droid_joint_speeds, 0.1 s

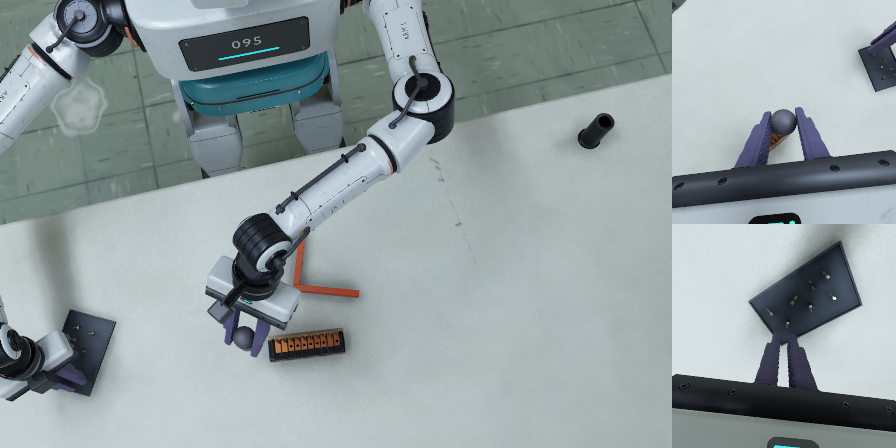R joints 70 57 -70 68 82 -79 -14, 566 -449 45, 16 7 -99, -38 92 0, 12. L joints 106 1 -96 66 94 -68 29, 588 -107 230, 35 -28 -89, -61 -79 1, 35. Torso joints 302. Base. Camera 727 7 1278, -27 7 -96, 22 97 1

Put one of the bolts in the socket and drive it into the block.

[0.00, 0.00, 0.00, 0.01, 0.00, 0.00, 0.01, 0.91, -0.01, -0.05, 0.01, -0.07, -0.01, 0.02, -0.04, 0.80, 0.000, 0.000, 0.000, 0.00]
